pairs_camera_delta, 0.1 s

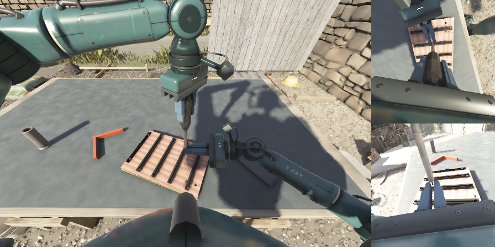R 10 90 483, -97 3 22, 14 -67 73, 6. L 1 -27 375, 0 74 68, -64 52 -57, 30. Base. Head 0 43. Camera 508, 0 -73 -68

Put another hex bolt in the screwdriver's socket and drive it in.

R: position x=+0 y=+0 z=+0 grip=+10 | L: position x=+0 y=-1 z=-1 grip=-30 | base forward=+0 left=+0 turn_left=+0.0 | head pan=-0.1 tilt=+0.0
